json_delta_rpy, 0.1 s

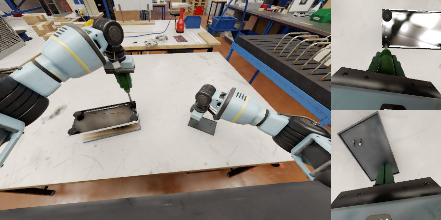R 537 -206 18, 0 0 -100, -77 64 0, 2. L 631 145 227, 0 0 -100, 0 100 0, 31. Base. Camera 193 -6 541, 65 -5 -76, -8 -100 0

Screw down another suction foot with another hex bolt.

{"right": {"position": {"x": -1.1, "y": 1.8, "z": 6.9}, "rotation": {"roll": 0.5, "pitch": 0.5, "yaw": -1.1}, "grip": 0.00}, "left": {"position": {"x": 0.0, "y": 0.1, "z": 6.3}, "grip": 0.01}}
